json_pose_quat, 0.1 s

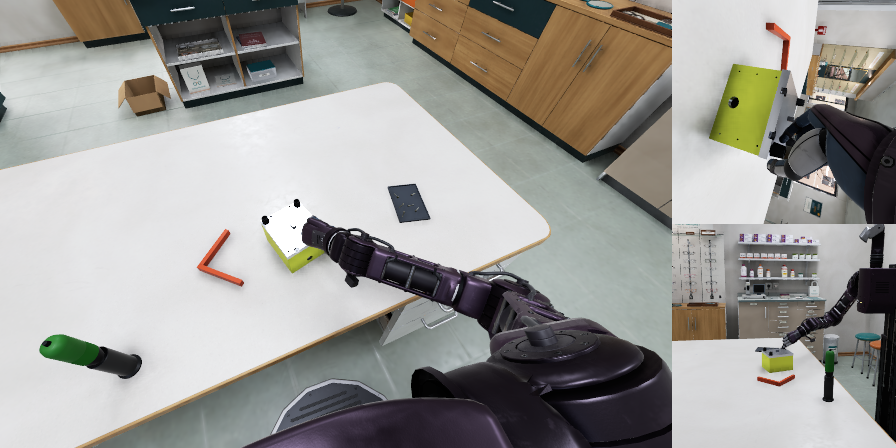R 505 -107 864, 72 -32 -62, 41 91 0, 16, tips 13 20 104, 13 59 105, 5 38 60, -8 34 53, -18 34 47. Base. Head -18 54. Camera 120 -25 1427, 56 -18 -81, -31 -95 0
{"arm": {"position": [0.505, -0.107, 0.864], "rotation": [0.428, 0.190, 0.879, -0.091], "gripper": 0.016, "thumb": [0.013, 0.020, 0.104], "index": [0.013, 0.059, 0.105], "middle": [0.005, 0.038, 0.060], "ring": [-0.008, 0.034, 0.053], "little": [-0.018, 0.034, 0.047]}, "base": [0.000, 0.000, 0.000], "head": [-0.316, 0.941]}

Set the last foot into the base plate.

{"arm": {"position": [0.505, -0.108, 0.872], "ring": [-0.008, 0.034, 0.055], "little": [-0.018, 0.033, 0.049]}}
